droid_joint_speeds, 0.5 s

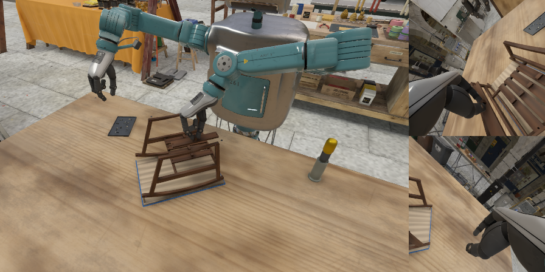R joints 139 69 -112 109 83 -69 41, 540 -350 287, 0 0 -100, 100 0 0, 12, tips 15 28 124, 15 66 125, 7 43 74. L joints 128 15 -109 102 78 -54 49, 529 -26 231, 11 13 -98, -74 68 1, 0, tips 15 -37 124, 16 -56 125, 6 -44 67. Torso joints 226. Base. Camera 989 238 678, -68 -34 -65, -46 89 1

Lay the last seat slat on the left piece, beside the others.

[0.00, 0.00, 0.00, 0.00, 0.00, 0.00, 0.00, 0.88, 0.000, 0.000, 0.000, 0.000, 0.000, 0.000, 0.000, 0.000, 0.000, -0.28, -0.09, -0.19, 0.00, -0.47, 0.12, 0.32, 1.00, 0.000, 0.000, 0.000, 0.000, 0.000, 0.000, 0.000, 0.000, 0.000, 0.000, 0.000, 0.000, 0.000]
